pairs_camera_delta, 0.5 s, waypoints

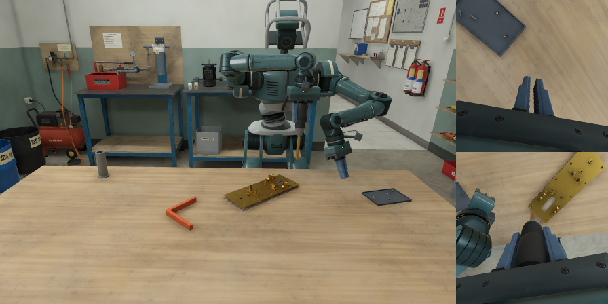R 272 -123 1129, 0 93 36, -100 2 -5, 37. L 440 87 1144, 25 97 4, -75 22 -62, 8. Base. Camera 1347, 0 -93 -37

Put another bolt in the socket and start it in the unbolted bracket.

R: position x=+4 y=-2 z=+2 rotation rx=+0.1 ry=+0.0 rz=-0.1 grip=-10 | L: position x=+79 y=+7 z=+4 rotation rx=+6.1 ry=-34.2 rz=-3.6 grip=+1 | base forward=+0 left=+0 turn_left=+0.0
